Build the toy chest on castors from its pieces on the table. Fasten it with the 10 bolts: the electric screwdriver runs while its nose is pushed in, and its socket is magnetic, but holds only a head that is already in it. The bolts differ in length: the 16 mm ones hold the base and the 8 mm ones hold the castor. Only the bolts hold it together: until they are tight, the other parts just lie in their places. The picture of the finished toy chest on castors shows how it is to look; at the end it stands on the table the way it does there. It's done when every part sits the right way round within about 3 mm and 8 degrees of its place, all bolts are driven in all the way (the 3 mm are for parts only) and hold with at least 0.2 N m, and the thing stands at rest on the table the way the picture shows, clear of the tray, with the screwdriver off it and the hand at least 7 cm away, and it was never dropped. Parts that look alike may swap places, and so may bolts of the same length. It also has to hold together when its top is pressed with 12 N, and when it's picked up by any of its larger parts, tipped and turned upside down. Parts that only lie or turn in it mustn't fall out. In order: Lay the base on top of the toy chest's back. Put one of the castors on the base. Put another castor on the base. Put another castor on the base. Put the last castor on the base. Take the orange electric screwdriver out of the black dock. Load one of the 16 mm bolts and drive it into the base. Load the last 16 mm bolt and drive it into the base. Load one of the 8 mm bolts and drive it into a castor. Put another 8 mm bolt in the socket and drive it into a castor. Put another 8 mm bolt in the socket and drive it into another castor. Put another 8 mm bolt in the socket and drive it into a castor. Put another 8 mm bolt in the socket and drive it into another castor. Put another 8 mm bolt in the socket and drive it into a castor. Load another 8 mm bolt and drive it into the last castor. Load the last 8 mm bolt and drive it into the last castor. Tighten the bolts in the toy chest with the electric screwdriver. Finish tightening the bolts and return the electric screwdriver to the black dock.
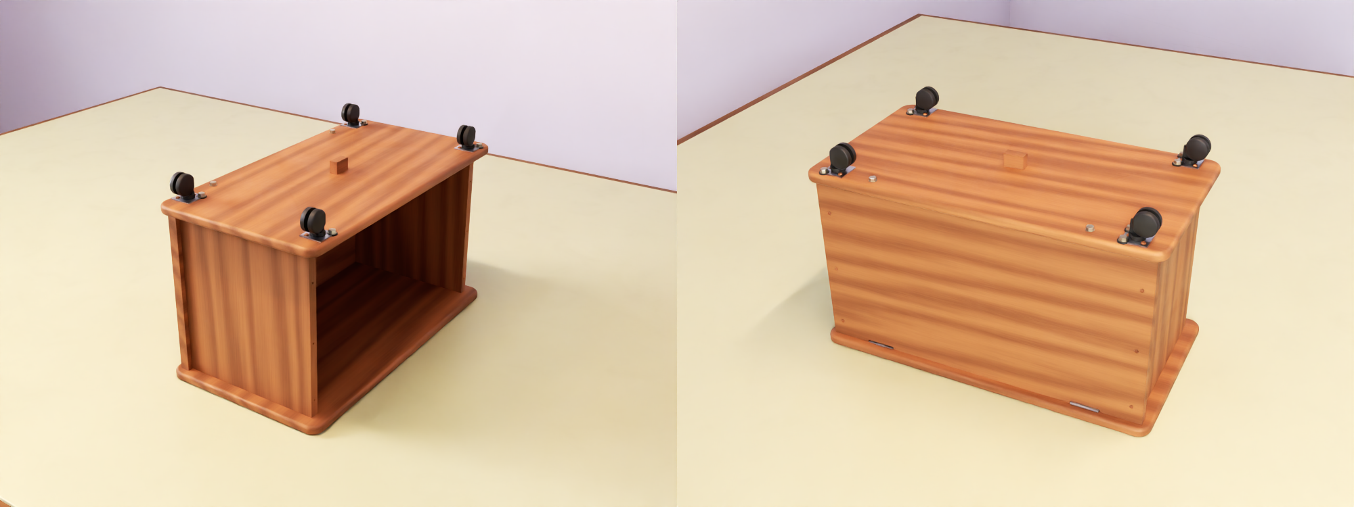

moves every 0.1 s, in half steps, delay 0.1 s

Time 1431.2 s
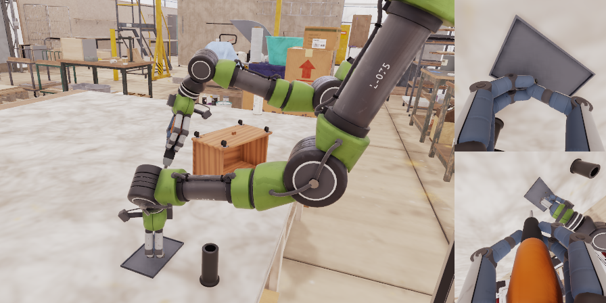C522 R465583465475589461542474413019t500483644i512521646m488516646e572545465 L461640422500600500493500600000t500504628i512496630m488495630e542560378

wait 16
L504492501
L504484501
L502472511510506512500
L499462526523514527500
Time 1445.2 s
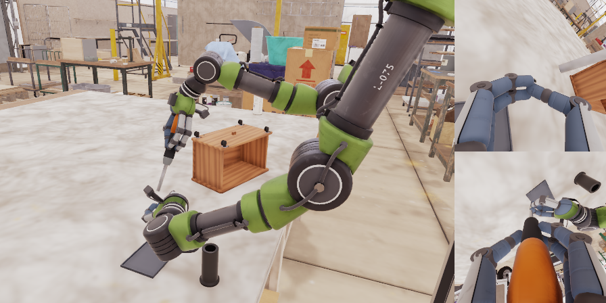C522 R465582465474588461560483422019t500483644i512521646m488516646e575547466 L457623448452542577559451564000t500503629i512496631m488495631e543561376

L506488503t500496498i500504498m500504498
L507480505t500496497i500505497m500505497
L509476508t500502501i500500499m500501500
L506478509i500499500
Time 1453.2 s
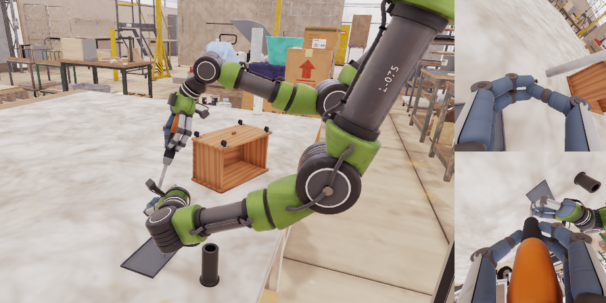C522 R465582465474588461560483422019t500483644i512521646m488516646e575547466 L458620450452542577559451564000t500503628i512497631m488496631e546562375

hold
Lt500497498i500504498m500503498
hold
hold
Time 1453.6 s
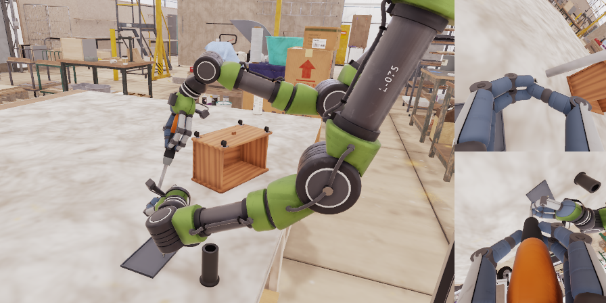C522 R465582465474588461560483422019t500483644i512521646m488516646e575547466 L458620450452542577559451564000t500503628i512497631m488496631e546562375

Lt500501501i500500499m500500499
hold
hold
Lt500497498i500504498m500504498
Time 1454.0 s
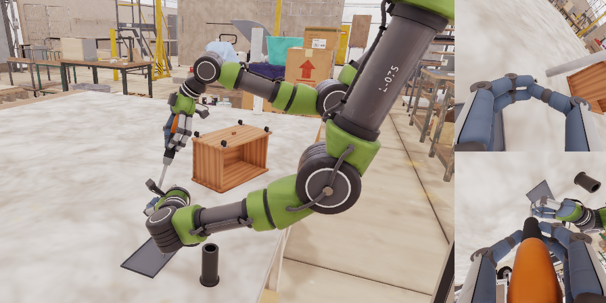C522 R465582465474588461560483422019t500483644i512521646m488516646e575547466 L458620450452542577559451564000t500504629i512496631m488495631e546562375

hold
Lt500497499
Lt500501501i500500499m500501500
hold
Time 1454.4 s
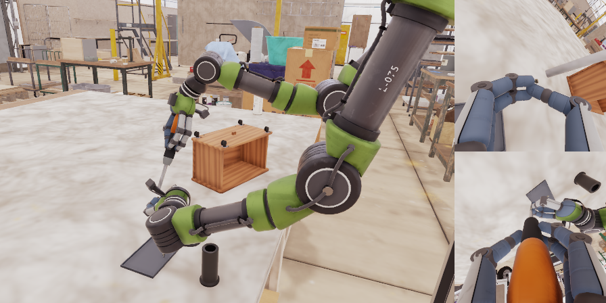C522 R465582465474588461560483422019t500483644i512521646m488516646e575547466 L458620450452542577559451564000t500503629i512497631m488496630e546562375

hold
Lt500496498i500504498m500503498
Lt500496498
hold
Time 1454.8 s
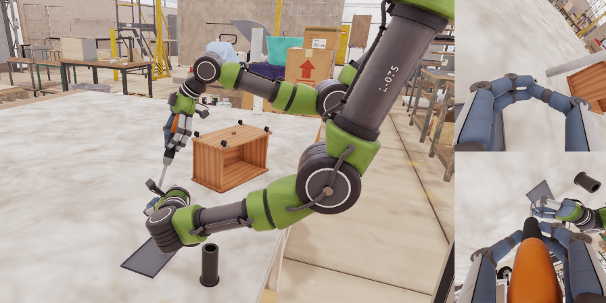C522 R465582465474588461560483422019t500483644i512521646m488516646e575547466 L458620450452542577559451564000t500503628i512497631m488496631e546562375

Lt500502501i500499500m500500499
hold
hold
Lt500499500i500501499m500502500
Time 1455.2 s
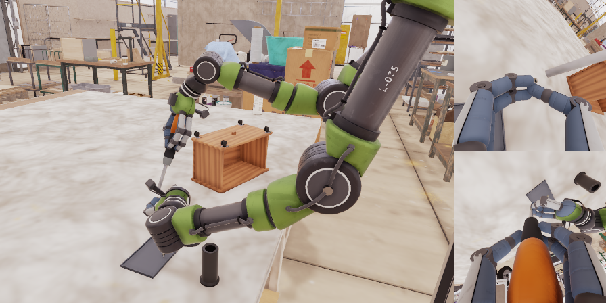C522 R465582465474588461560483422019t500483644i512521646m488516646e575547466 L458620450452542577559451564000t500504629i512496631m488496630e546562375

Lt500498499i500502498m500502499
hold
Lt500496498i500504498m500503498
Lt500497499
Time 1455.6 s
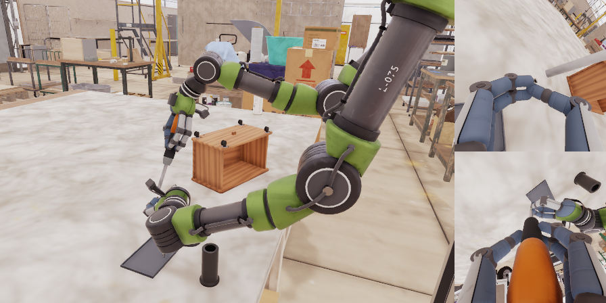C522 R465582465474588461560483422019t500483644i512521646m488516646e575547466 L458620450452542577559451564000t500503628i512496631m488496630e546562375

hold
Lt500502501i500500499m500501500
hold
hold
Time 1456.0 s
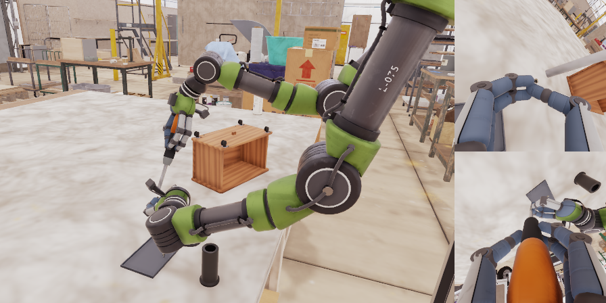C522 R465582465474588461560483422019t500483644i512521646m488516646e575547466 L458620450452542577559451564000t500503629i512496631m488496631e546562375

Lt500496498i500504498m500503498
hold
hold
Lt500502501i500499500m500500499
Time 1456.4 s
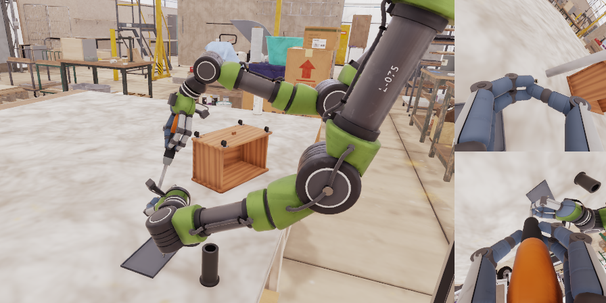C522 R465582465474588461560483422019t500483644i512521646m488516646e575547466 L458620450452542577559451564000t500503628i512497631m488496631e546562375

hold
Li500500499m500501500
Lt500500499i500501499
Lt500499499i500502499m500502499
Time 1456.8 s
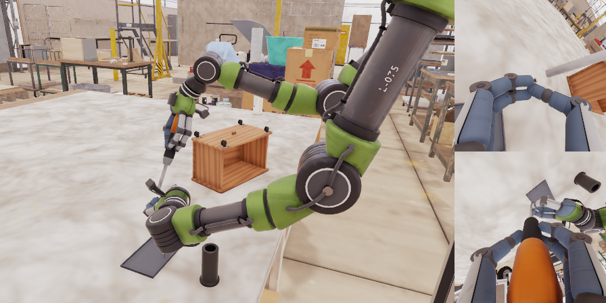C522 R465582465474588461560483422019t500483644i512521646m488516646e575547466 L458620450452542577559451564000t500504629i512496631m488496631e546562375

hold
Lt500494497i500505497m500505497
Lt500496499i500504499m500503499
hold
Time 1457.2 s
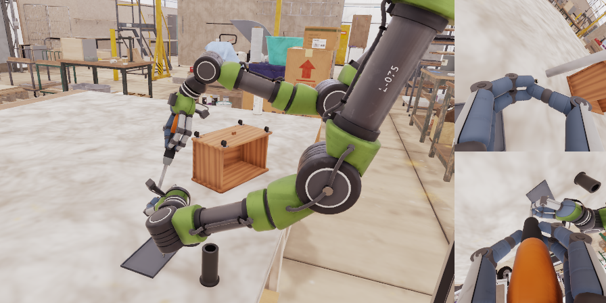C522 R465582465474588461560483422019t500483644i512521646m488516646e575547466 L458620450452542577559451564000t500503628i512497630m488497630e546562375

Lt500502501i500499500m500499500
hold
hold
Lt500499500i500501499m500502499
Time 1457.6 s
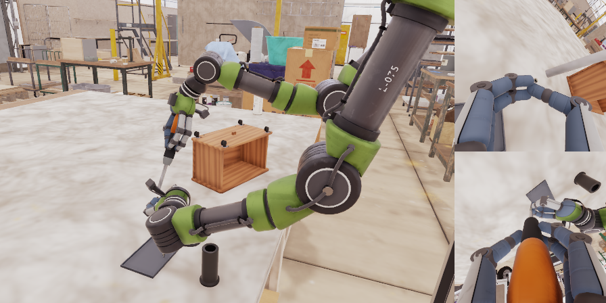C522 R465582465474588461560483422019t500483644i512521646m488516646e575547466 L458620450452542577559451564000t500504629i512496631m488496631e546562375

Lt500498499i500502499
hold
Lt500496498i500504498m500503498
hold
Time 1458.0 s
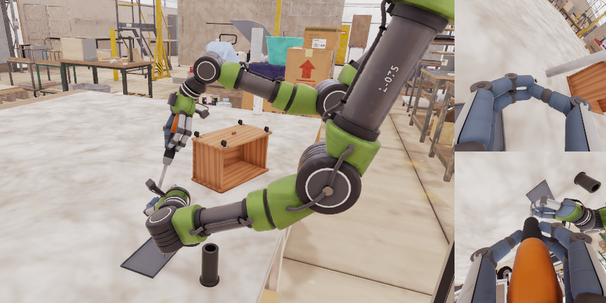C522 R465582465474588461560483422019t500483644i512521646m488516646e575547466 L458620450452542577559451564000t500503629i512496631m488496631e546562375

Lt500501501i500500499m500501500
hold
hold
Lt500497498i500504498m500504498
